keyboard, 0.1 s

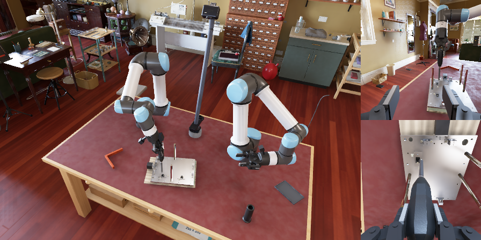R -98 1013 1018, 34 94 -4, 9 0 100, 32. L 351 982 925, -100 1 -7, -7 0 100, 61. Camera 1252, 1 61 79, 100 -2 0

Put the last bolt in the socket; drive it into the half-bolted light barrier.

R> x10 L> d1 x1
